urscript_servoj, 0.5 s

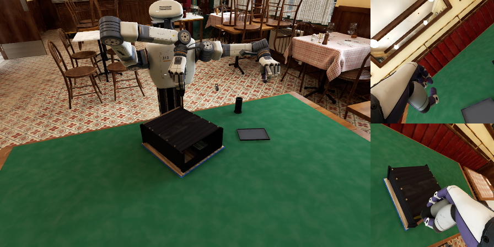R joints 129 17 -98 120 97 -98 130, 403 -31 1008, -1 3 -100, 85 -53 -2, 25, tips 15 23 124, 24 62 125, 6 64 126, -10 43 56, -22 42 51. L joints 57 84 -41 120 69 -43 28, 559 339 1023, 49 -13 -86, -83 23 -51, 2, tips 18 -35 107, 18 -60 108, 6 -43 74, -10 -41 66, -21 -39 59. Torso joints 562. Base. Camera 1362 -283 1441, -81 22 -55, 29 96 -4
servoj([2.2565, 0.2985, -1.7072, 2.1025, 1.6933, -1.7147, 2.2685]) # right
rq_move(188) # right
set_thumb([0.015, 0.023, 0.124]) # right
set_index([0.024, 0.062, 0.125]) # right
set_middle([0.006, 0.064, 0.126]) # right
set_ring([-0.010, 0.043, 0.056]) # right
set_little([-0.022, 0.042, 0.051]) # right
servoj([0.9985, 1.4737, -0.7187, 2.0881, 1.1967, -0.7451, 0.4938]) # left
rq_move(249) # left
set_thumb([0.018, -0.035, 0.107]) # left
set_index([0.018, -0.060, 0.108]) # left
set_middle([0.006, -0.043, 0.074]) # left
set_ring([-0.010, -0.041, 0.066]) # left
set_little([-0.021, -0.039, 0.059]) # left
set_torso([0.562])
set_base([0.000, 0.000, 0.0000])

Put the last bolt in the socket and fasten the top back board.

servoj([2.2568, 0.2968, -1.7054, 2.0952, 1.6977, -1.7169, 2.2624]) # right
rq_move(228) # right
set_thumb([0.020, 0.054, 0.114]) # right
set_index([0.021, 0.048, 0.120]) # right
set_middle([0.006, 0.048, 0.118]) # right
set_ring([-0.010, 0.042, 0.056]) # right
set_little([-0.021, 0.041, 0.051]) # right
servoj([0.9984, 1.4734, -0.7189, 2.0864, 1.1983, -0.7444, 0.4921]) # left
set_thumb([0.018, -0.034, 0.107]) # left
set_middle([0.006, -0.044, 0.074]) # left
set_ring([-0.010, -0.041, 0.065]) # left
